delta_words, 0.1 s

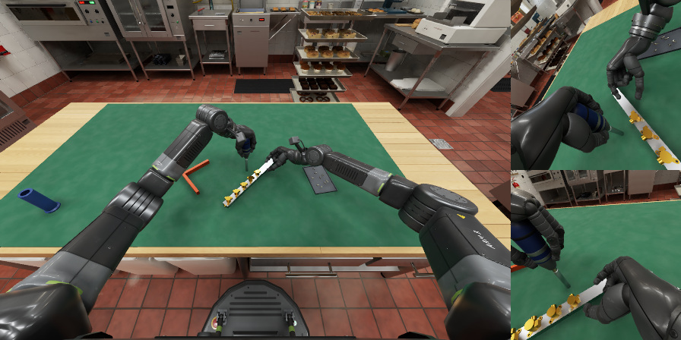R 56 538 492, -71 70 -13, -10 8 99, 23, tips 15 20 125, 15 74 126, 7 43 74, -10 40 66, -21 39 60. L -37 469 503, 2 100 2, -71 3 -71, 27, tips 18 -24 125, 24 -65 126, 5 -66 125, -10 -43 56, -21 -41 51. Base. Head 0 46. Camera 592, 0 76 65, 100 0 0

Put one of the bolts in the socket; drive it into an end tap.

R right 0 open 1t500500500i500500500m500501500r500500500l500500500 L right 0 open 7t498502500i500494500m500496500r501503506l500502505 B500500500
